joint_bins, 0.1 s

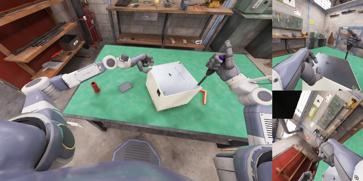R joints 89 52 -73 103 136 -37 15, 497 -257 1140, 25 96 13, 94 -27 18, 0, tips 65 95 80, 22 34 63, 6 31 58, -11 27 52, -28 40 70. L joints 44 74 -87 95 -71 24 -168, 525 -29 1024, -9 -79 -60, -85 38 -37, 6, tips 18 -32 106, 18 -62 108, 6 -43 74, -10 -40 66, -21 -39 59. Torso joints 531. Base. Camera 105 8 1382, 57 7 -82, 13 -99 0

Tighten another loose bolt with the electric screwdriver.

128 127 128 128 128 127 127 0 128 128 128 128 128 128 128 128 128 128 128 128 128 128 128 128 128 128 128 128 128 128 15 128 128 128 128 128 128 128 128 128 128 128 128 128 128 128 128 128 128 128
